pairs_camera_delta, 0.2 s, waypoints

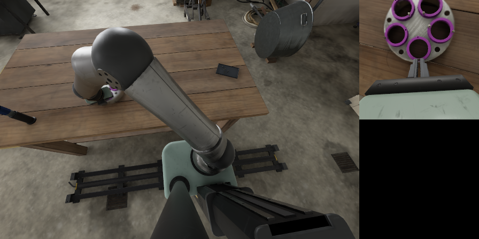R -416 -117 676, -25 0 97, 89 -40 23, 6. Base. Camera 632, 0 -40 -91

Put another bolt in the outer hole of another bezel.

position x=+0 y=+2 z=+5 grip=-6 | base forward=+0 left=+0 turn_left=+0.0
